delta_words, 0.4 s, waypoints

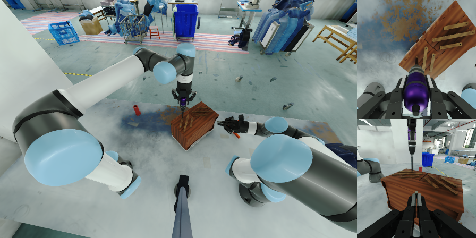R 274 626 438, -94 15 31, 32 0 95, 2. L 28 492 499, -1 100 -2, 99 1 -15, 36. Camera 856, 0 80 60, 100 0 0

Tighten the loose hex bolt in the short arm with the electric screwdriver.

R close 1 L left 1 down 5 tipaway 0 close 10
